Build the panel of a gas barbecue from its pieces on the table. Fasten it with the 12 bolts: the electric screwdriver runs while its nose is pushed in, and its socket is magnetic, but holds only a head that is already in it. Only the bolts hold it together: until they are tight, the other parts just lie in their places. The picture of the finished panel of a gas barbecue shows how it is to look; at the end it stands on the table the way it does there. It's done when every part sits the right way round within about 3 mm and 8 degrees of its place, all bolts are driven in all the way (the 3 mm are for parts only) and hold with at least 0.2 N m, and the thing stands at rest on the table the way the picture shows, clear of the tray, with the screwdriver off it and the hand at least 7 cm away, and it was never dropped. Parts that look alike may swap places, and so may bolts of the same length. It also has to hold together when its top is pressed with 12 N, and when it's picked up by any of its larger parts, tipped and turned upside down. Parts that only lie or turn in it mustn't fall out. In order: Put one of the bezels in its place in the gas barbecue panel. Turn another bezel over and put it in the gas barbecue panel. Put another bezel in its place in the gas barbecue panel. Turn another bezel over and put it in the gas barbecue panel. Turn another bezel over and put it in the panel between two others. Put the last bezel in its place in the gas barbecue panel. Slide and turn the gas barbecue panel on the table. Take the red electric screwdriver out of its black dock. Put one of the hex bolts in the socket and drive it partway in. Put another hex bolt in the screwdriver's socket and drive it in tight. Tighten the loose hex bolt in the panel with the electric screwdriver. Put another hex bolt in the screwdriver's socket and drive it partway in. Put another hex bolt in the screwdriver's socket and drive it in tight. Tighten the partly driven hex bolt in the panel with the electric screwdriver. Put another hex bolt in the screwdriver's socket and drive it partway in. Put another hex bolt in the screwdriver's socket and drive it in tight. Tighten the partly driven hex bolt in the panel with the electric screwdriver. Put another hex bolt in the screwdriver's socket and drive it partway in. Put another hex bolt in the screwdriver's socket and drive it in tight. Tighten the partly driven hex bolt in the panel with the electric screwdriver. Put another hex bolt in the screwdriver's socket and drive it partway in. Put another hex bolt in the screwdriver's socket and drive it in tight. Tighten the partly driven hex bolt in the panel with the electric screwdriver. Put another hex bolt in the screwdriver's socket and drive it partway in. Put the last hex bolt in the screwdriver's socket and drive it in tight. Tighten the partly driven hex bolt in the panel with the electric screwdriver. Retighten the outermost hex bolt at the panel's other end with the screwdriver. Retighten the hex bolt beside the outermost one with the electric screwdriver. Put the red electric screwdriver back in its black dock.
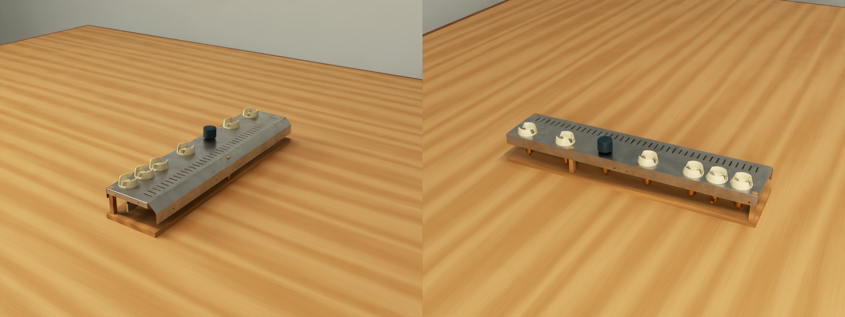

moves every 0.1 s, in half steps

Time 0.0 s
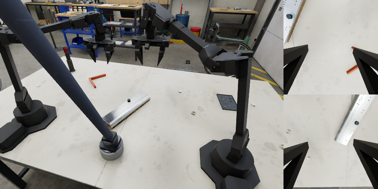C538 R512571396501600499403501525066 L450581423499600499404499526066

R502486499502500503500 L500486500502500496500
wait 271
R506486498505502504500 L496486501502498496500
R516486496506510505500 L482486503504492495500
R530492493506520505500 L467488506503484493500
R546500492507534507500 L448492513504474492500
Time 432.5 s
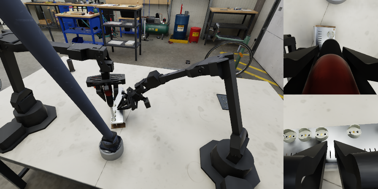C538 R471632391428569491490503599009 L467601370504600495400503491034

hold
hold
hold
hold
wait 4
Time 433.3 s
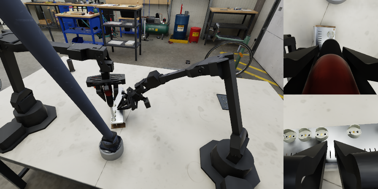C538 R471632391428569491490503599009 L467601370504600495400503491034

hold
hold
L502482499
L502484496
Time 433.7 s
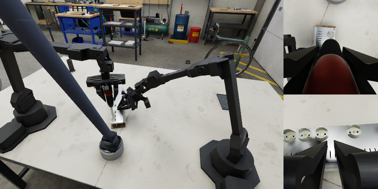C538 R471632391428569491490503599009 L467601370504600495400504491034

hold
hold
hold
hold
hold
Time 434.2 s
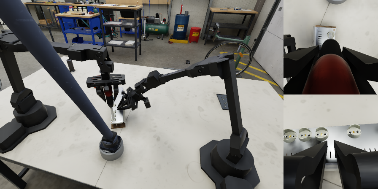C538 R471632391428569491490503599009 L467602370504600495400504491034

hold
hold
hold
hold
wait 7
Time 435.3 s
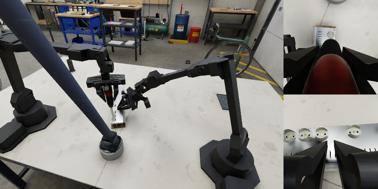C538 R471632391428569491490503599009 L467602370504600495400504491034

hold
hold
hold
hold
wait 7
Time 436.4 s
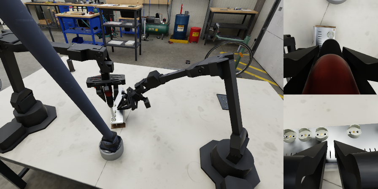C538 R471632391428569491490503599009 L467602370504600495400504491034

hold
hold
hold
L501480494
hold
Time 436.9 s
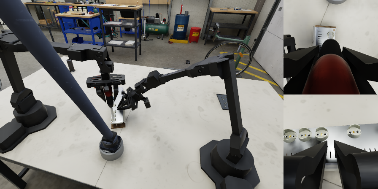C538 R471632391428569491490503599009 L467602370504600495400504491034

hold
hold
hold
hold
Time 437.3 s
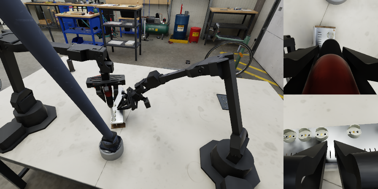C538 R471632391428569491490503599009 L467602370504600495400504491034

hold
hold
hold
hold
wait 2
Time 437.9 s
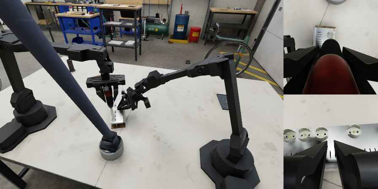C538 R471632391428569491490503599009 L467602370504600495400504491034

hold
hold
hold
hold
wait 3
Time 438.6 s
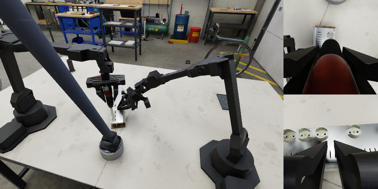C538 R471632391428569491490503599009 L467602370504600495400504491034

hold
hold
hold
hold
hold
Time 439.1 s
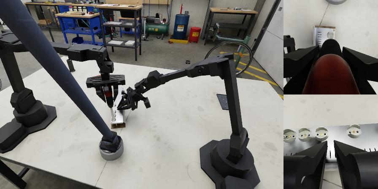C538 R471632391428569491490503599009 L467602370504600495400504491034

hold
hold
hold
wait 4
L503480500
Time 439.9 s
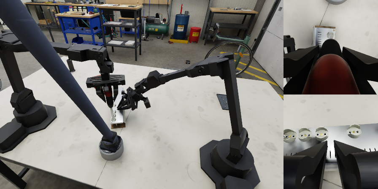C538 R471632391428569491490503599009 L467602370504600495400504491034

L502480503
hold
hold
hold
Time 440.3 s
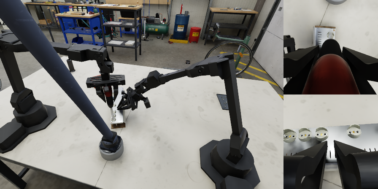C538 R471632391428569491490503599009 L467602370504600495400504491034

hold
hold
hold
hold
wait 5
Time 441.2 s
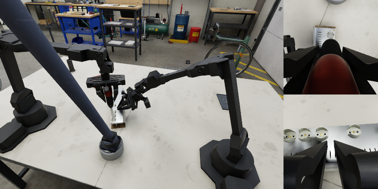C538 R471632391428569491490503599009 L467602370504600495400504491034

hold
hold
hold
hold
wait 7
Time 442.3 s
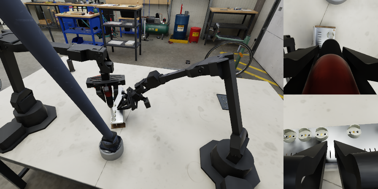C538 R471632391428569491490503599009 L467602370504600495400504491034

hold
hold
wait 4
L503482500
L503486500
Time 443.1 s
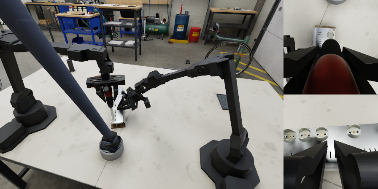C538 R471632391428569491490503599009 L467602370504600495400504491034

L502488499
hold
hold
hold
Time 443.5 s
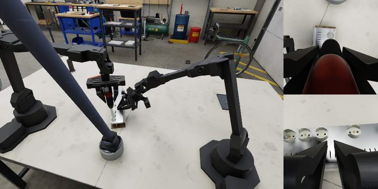C538 R471632391428569491490503599009 L467603370504600495400504491034

hold
hold
hold
hold
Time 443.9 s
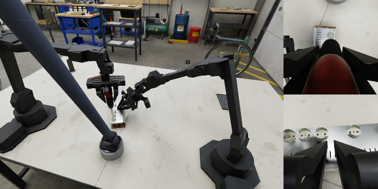C538 R471632391428569491490503599009 L467603370504600495400504491034

hold
hold
hold
hold
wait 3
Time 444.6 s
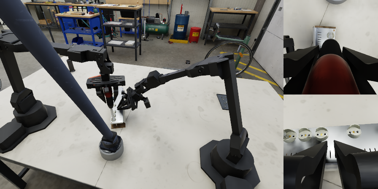C538 R471632391428569491490503599009 L467603370504600495400504491034

hold
hold
hold
hold
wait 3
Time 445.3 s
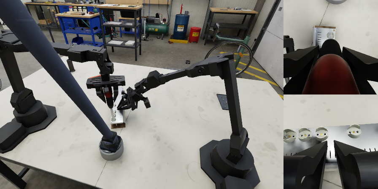C538 R471632391428569491490503599009 L467603370504600495400504491034

hold
hold
hold
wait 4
L503482500
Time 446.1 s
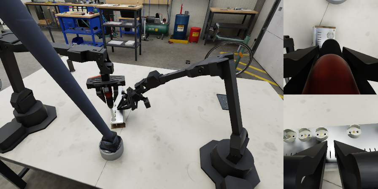C538 R471632391428569491490503599009 L467603370504600495400504491034

L502484503
L502488503
hold
hold
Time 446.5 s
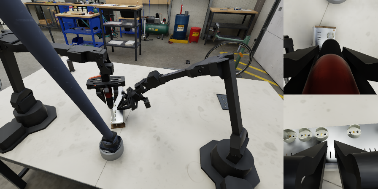C538 R471632391428569491490503599009 L467604370504600495400504491034

hold
L502482503
hold
hold
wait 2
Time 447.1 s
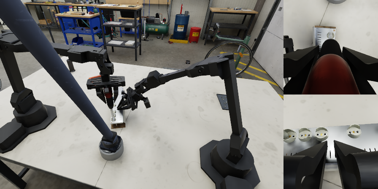C538 R471632391428569491490503599009 L467604370504600495400504491034

hold
hold
hold
hold
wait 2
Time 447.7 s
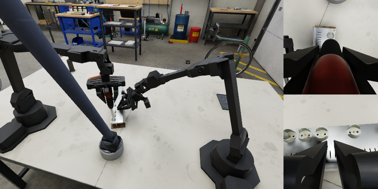C538 R471632391428569491490503599009 L467604370504600495400504491034

hold
hold
hold
hold
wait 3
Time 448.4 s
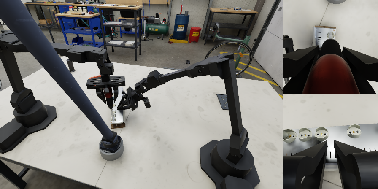C538 R471632391428569491490503599009 L467604370504600495400504491034

hold
hold
hold
hold
hold
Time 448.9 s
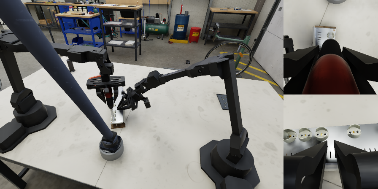C538 R471632391428569491490503599009 L467604370504600495400504491034

hold
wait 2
L502484503
R502512496500498497500 L503490500500500497500
R505520494499498496500 L503496500
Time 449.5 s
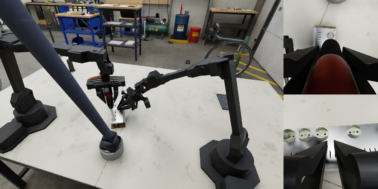C538 R471632391428569491490503599009 L467604370504600495400504491034

R509528491500498493500 L501508502501500502500
R510534490499498491500 L500516503501500504500
R512536489 L501518504
hold
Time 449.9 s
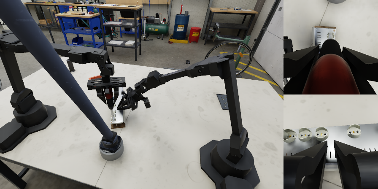C538 R471632391428569491490503599009 L467605370504600495400503491034

hold
hold
hold
L500502503501500502500
